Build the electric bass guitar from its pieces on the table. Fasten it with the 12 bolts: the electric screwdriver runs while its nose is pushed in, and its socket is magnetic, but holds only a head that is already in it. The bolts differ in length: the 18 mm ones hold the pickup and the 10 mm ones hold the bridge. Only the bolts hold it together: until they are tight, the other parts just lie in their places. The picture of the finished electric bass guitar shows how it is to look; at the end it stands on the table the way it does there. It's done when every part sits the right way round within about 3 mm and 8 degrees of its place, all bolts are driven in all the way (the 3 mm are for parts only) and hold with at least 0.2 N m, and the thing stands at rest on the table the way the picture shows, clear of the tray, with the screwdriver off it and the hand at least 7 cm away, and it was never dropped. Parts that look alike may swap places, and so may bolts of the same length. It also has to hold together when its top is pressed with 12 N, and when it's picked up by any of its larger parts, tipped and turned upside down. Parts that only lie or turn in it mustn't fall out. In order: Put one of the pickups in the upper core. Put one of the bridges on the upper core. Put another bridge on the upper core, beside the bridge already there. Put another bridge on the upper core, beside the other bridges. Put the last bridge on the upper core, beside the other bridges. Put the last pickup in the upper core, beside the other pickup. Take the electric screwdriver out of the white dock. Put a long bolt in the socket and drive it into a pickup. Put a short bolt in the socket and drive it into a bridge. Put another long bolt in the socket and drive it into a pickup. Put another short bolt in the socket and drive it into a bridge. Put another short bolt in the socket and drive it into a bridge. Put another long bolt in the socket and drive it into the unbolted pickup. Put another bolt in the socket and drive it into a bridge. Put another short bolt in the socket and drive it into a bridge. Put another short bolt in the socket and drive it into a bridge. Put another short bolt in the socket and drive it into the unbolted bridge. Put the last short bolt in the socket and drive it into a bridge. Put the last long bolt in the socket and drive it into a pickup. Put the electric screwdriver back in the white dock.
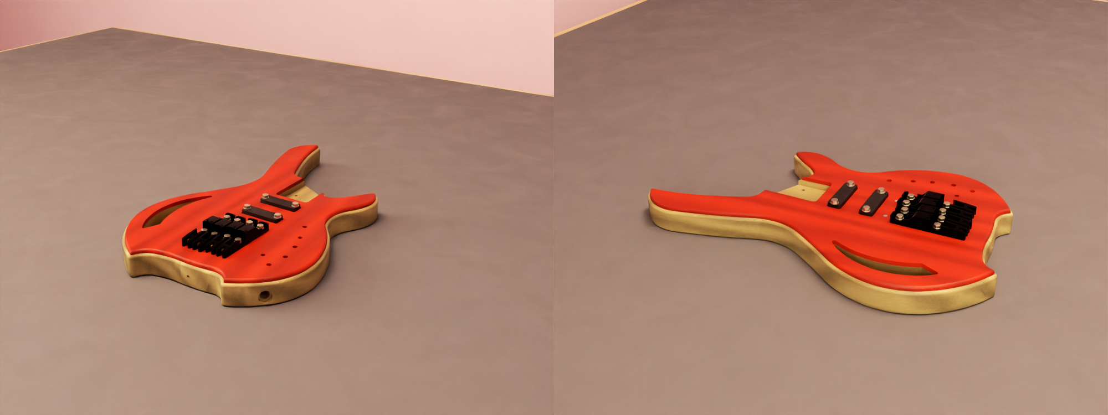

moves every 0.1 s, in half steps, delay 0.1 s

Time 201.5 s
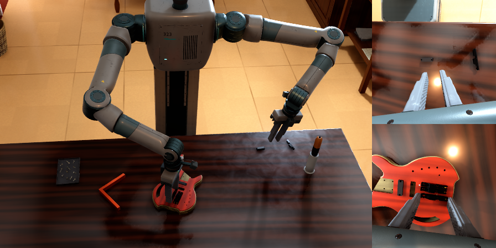C544 R494879537500600499465499406063e421787573 L613869611482598502593516532028e665776679

L622538557497486470500
L598546545498488475500
L566554531499492481500
L535546517499494487500
L513528507
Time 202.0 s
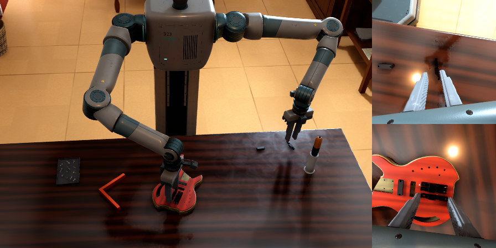C544 R494879537500600499465499406063e421787573 L632879619498600500592502539028e666773688

hold
L499500504499500498500
hold
hold
hold
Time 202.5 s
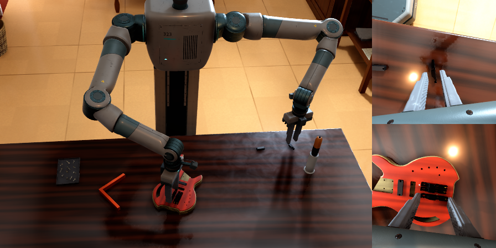C544 R494879537500600499465499406063e421787573 L633880620500600499592500539028e666774688

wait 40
R498500501 L498506500
R497502503 L498520500500504500500
R499506504502500499500 L496530499
R499510504 L496534499500504500500
R499512504 L496528501
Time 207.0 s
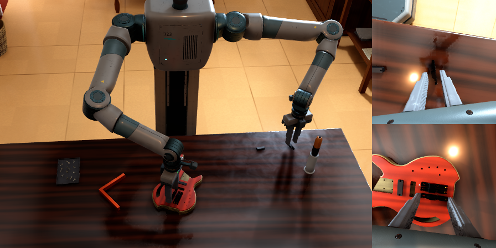C544 R494880537500600500465500406063e421788574 L632885619500600499593500538028e666775686

R499510504 L498520501
R498508501 L500510502
R498506501
L499500504
R500502502
